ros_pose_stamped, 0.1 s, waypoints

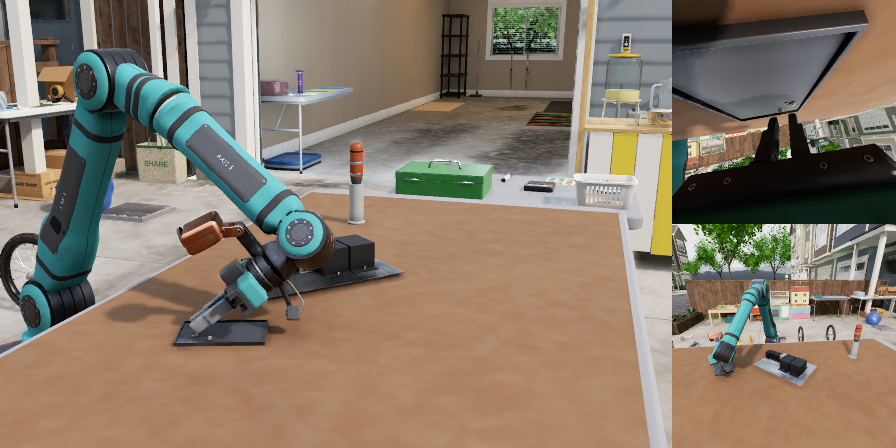R 612 -369 29, -73 -36 -58, 44 -90 0, 14. Camera 1116 -1372 475, -25 94 -25, 97 26 0
pose: {position: {x: 0.6115, y: -0.3691, z: 0.0290}, orientation: {x: 0.866, y: 0.202, z: -0.446, w: 0.104}}
gripper: {position: 0.0142}

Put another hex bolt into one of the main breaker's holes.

pose: {position: {x: 0.6117, y: -0.3686, z: 0.0203}, orientation: {x: 0.866, y: 0.201, z: -0.445, w: 0.103}}
